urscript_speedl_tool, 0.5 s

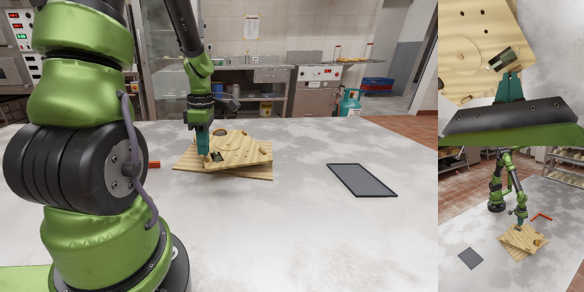R -47 251 513, 0 100 0, -16 0 -99, 5. Camera 314, -1 43 90, 100 1 0

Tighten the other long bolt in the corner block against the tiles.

speedl(in_tool([0.003, -0.006, 0.000, 0.00, 0.00, 1.03]), a=5)
rq_move(239)
